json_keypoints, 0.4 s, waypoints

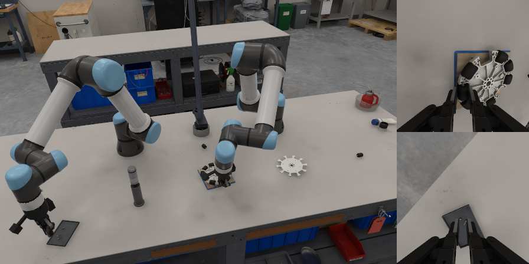R 607 -718 76, 0 0 -100, -71 -71 -1, 13. L 465 -1 45, -40 7 -91, -91 -16 39, 20. Camera 1388 -263 958, -82 14 -56, 20 98 -4
{"right": {"points": [606.6, -718.0, 195.7, 619.0, -705.9, 75.8, 595.3, -729.4, 75.6]}, "left": {"points": [513.0, -9.4, 154.2, 446.5, -4.6, 52.5, 482.8, 1.7, 36.9]}}

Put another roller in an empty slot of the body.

{"left": {"points": [512.5, -2.0, 151.0, 455.5, -2.6, 44.9, 474.0, 0.0, 36.9]}}
